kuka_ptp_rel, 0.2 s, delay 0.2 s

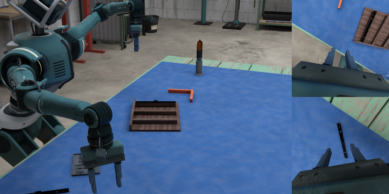R joints 95 60 -92 36 -92 88 35, 503 -645 117, 8 -6 -99, -86 -51 -4, 60. L joints 144 66 -121 111 -65 101 50, 373 328 257, 0 1 -100, 16 -99 0, 32. Torso joints 275. Base. Camera 804 -1532 747, -19 91 -37, 98 20 -1

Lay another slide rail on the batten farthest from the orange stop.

R: PTP_REL {A1 -0.62, A2 -0.04, A3 -0.07, A4 0.15, A5 0.09, A6 -0.14, A7 0.20}
R: GRIP(25.8)
